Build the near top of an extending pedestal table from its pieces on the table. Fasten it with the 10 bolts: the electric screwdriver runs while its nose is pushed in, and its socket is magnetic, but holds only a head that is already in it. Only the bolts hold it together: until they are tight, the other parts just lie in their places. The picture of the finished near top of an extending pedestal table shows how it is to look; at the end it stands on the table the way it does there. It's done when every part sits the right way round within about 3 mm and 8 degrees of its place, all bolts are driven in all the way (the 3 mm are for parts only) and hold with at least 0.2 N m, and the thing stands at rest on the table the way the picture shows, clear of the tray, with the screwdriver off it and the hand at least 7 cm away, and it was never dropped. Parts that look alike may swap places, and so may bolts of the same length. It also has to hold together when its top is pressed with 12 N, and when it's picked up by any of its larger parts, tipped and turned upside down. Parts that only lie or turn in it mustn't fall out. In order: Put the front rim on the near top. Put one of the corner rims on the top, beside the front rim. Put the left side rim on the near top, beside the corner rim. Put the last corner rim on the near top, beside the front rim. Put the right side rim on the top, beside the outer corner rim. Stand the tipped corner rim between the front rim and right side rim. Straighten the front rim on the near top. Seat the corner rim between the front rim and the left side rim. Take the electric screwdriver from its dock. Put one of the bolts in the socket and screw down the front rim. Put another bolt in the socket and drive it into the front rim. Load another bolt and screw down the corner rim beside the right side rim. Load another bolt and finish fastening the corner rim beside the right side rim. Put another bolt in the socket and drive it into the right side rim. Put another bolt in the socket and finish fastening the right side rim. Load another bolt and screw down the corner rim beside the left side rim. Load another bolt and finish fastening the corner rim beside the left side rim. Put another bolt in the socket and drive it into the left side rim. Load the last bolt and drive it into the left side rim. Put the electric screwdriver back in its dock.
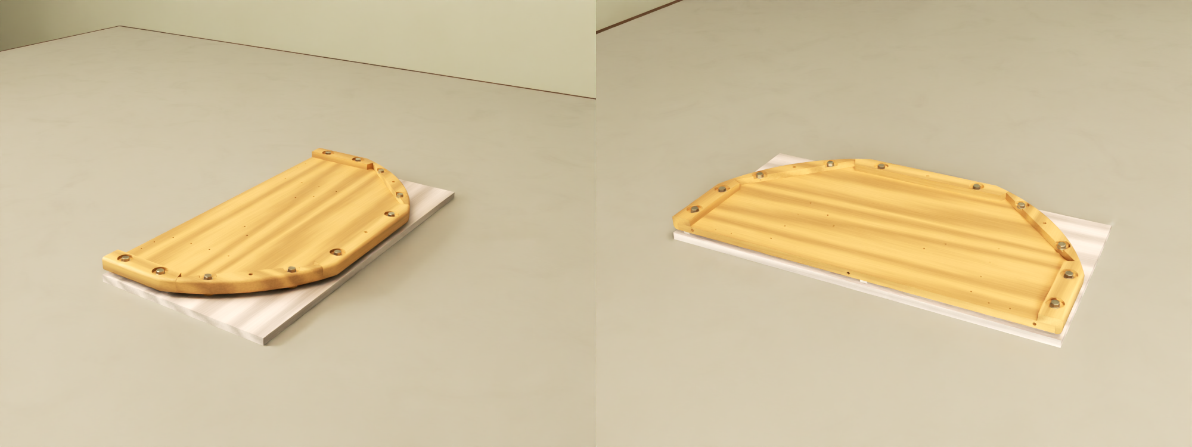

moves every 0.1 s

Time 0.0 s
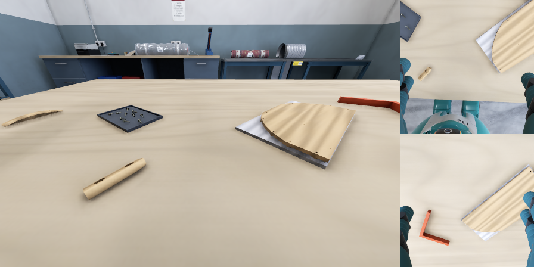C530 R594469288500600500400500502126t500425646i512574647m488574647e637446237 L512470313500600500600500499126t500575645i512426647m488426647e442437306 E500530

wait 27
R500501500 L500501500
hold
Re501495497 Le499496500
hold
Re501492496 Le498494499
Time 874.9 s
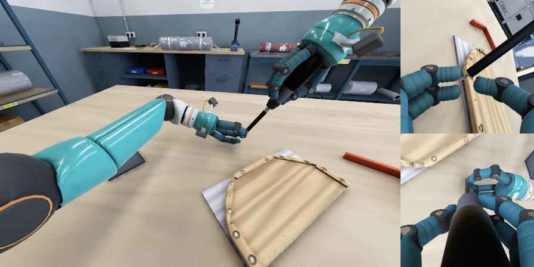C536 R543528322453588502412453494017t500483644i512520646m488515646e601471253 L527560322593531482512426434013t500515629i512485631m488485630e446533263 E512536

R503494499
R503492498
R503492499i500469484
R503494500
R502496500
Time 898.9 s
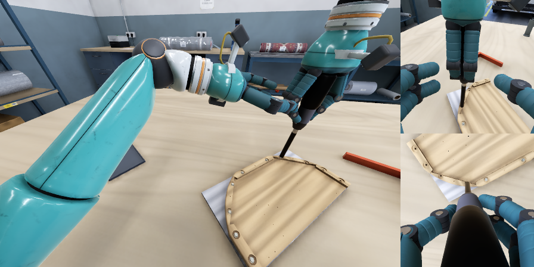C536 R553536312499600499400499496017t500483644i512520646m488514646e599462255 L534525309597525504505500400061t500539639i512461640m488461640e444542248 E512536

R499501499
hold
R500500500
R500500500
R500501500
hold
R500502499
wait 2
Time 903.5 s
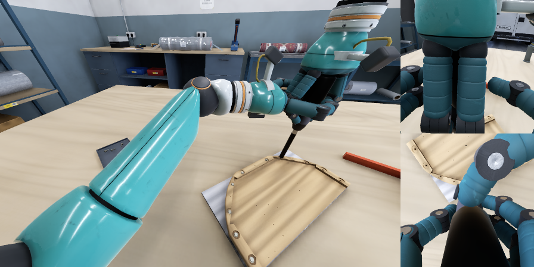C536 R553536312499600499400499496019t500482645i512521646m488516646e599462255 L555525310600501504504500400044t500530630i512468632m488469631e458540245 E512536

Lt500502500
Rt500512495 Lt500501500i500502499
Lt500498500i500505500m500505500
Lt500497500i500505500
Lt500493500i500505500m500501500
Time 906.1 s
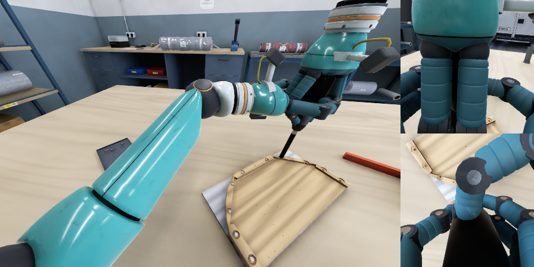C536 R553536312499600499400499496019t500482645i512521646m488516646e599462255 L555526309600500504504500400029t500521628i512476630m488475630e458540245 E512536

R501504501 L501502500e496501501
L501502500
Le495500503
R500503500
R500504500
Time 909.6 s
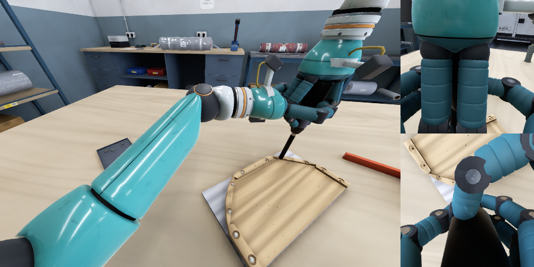C536 R553538312499600499400499495019t500482644i512521646m488516646e598464255 L555528310600501504504500400029t500522629i512476629m488475630e456540246 E512536

Ri500483494
hold
Ri500482494m500499500 L500501501500500500500m500508498
hold
hold
Ri500482493m500498499
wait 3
Rt500516494i500479492m500496499
R501502500t500525488i500472488m500488496
R501501500t500522490i500477491m500489496
Rt500507498i500492498m500497499
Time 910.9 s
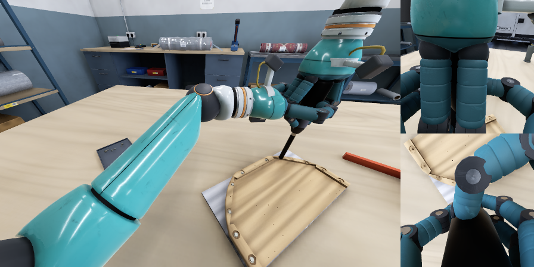C536 R553538312499600499400499496018t500483644i512521646m488515646e598464255 L555527310600501504504500400028t500521629i512476630m488475630e456540246 E512536

Rt500499500i500501500m500501500
R500501499502500500500t500498500i500502500m500503500 L500501500
R500500498503500500500t500497500i500503500m500504500
R501501497503500501500t500496500i500503500m500505500
R501501498503500501500i500503500m500506500
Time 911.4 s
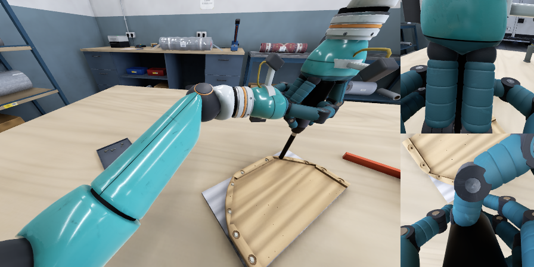C536 R553538311499600502400499496025t500479645i512524646m488518646e600463254 L555527309600501504504500400028t500521629i512476630m488475630e456540246 E512536

Ri500501500m500506500
R500501500501500500500t500503501i500496501m500497501
R500502500t500503501i500489501m500496501
R500502501t500503500i500489500m500496500
R500502501t500505500i500498500m500495500
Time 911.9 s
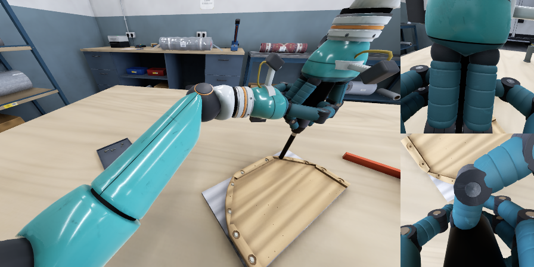C536 R553538311498600504400498496023t500479646i512521648m488519647e601463253 L555527309600501504504500400028t500521629i512476630m488475630e456540246 E512536

Rt500506498i500494497m500495498
Rt500518493i500485494m500486495
Rt500528485i500475489m500478490 L500502501
Rt500530483i500473488m500476489
Rt500530483i500473488
hold
Rt500529484
hold
Lt500489495i500509497m500510496
R500500500 L499501501t500484491i500514494m500515493
Lt500489494i500510496m500511496
R500499500 L500501502t500498499i500502499m500502499
R501499500 L499501502t500501500i500499500m500499500
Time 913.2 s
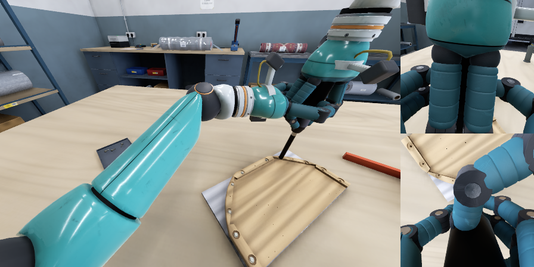C536 R553538311499600504400499496018t500482645i512520647m488516646e601463253 L556527310600501504504500400029t500522628i512477630m488476630e456540246 E512536

R503499500500500502500 L494501501500500502500t500502500i500497500m500497500
R507500500500500505500 L487502500500500504500t500501500i500499500m500499500
R512500500500500508500 L477501500499499507500t500501500i500498500m500499500
R515501500499500511500 L472499500499500510500t500508501i500492502m500493503
R517501501499500512500 L473498499500500510500t500511507i500489509m500489510
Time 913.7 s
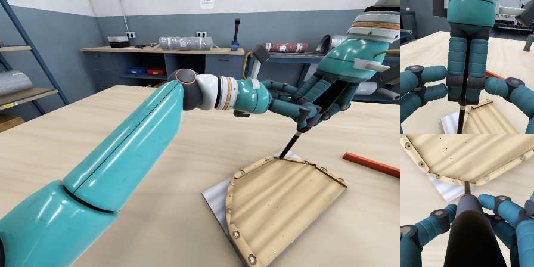C536 R556538311487599504401488496018t500482645i512520647m488516646e606465248 L547527310599511504504500400038t500526630i512471631m488471631e450541247 E512536

R518502500499500514500 L475498499500500509500t500515510i500490509m500490510
R517503500499500514500 L484498499499500506500t500510508i500492507m500493506
R516504501499501513500e510508488 L492499500500500503500i500497502
R513504501499500511500
R510503500499500509500
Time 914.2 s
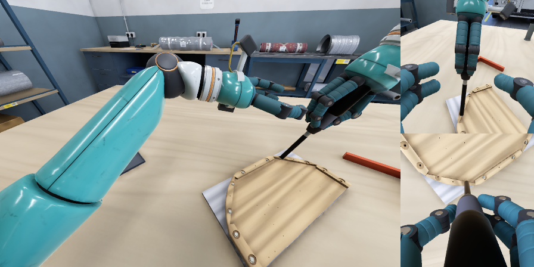C536 R565540311462592503408462496018t500482645i512520647m488516646e612470241 L539527309598521505505500400062t500540639i512461640m488461640e443542249 E512536

R507502500500500507500 Lt500499499
R505499500500500505500
R502496500 Lt500501500
R499495500
hold
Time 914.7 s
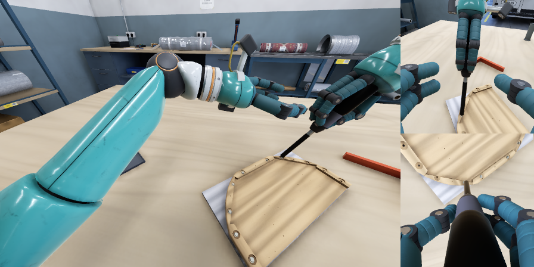C536 R566539311456590503410457496018t500482645i512520647m488516646e613472239 L539527309598521505505500400062t500540639i512461640m488461640e444542249 E512536

L500500500
hold
hold
R500499500
hold
hold
hold
hold
hold
hold
hold
hold
hold
hold
hold
hold
hold
hold
hold
hold
hold
hold
hold
Rm500477489
hold
hold
hold
hold
hold
hold
hold
hold
hold
hold
hold
hold
hold
hold
hold
hold
hold
hold
hold
Ri500473489
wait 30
R500498500 L499499500
R499496500500500499500 L497496500500500501500
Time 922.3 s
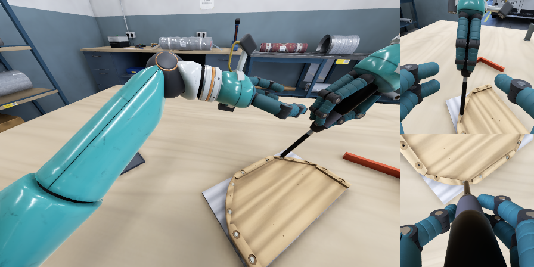C536 R566539311457590503410457496018t500482645i512520647m488516646e613472240 L539527309598521505505500400062t500540639i512461640m488461640e444542249 E512536

R497493500500500497500 L495492501500500502500
R494491501499500494500 L494489502500500502500
R491490502499500491500 L494490502499500502500
R488490502499499488500i500473488 L495491502500500502500
R485491501499499487500 L497494502
